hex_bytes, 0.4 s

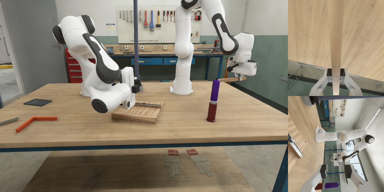R -48 234 858, 46 -8 88, -4 -100 -8, 35. L 636 267 1106, -1 100 -2, -34 1 94, 13. Camera 1186, 0 33 94, 100 0 0

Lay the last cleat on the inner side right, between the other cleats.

77D7BF9928CA8117FB8FDB3567C586811821941FFF
